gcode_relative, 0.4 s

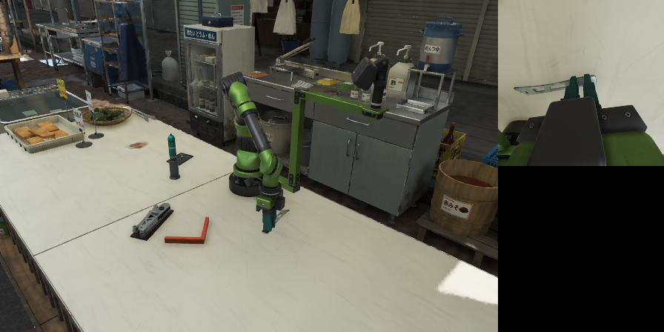R 210 314 69, 0 1 -100, 97 26 0, 14. Camera 954 982 785, -62 -64 -45, -72 69 1

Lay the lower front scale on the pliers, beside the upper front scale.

G91 G1 X53.3 Y-62.6 Z3.8 A0.0 B0.0 C2.3 S9.1
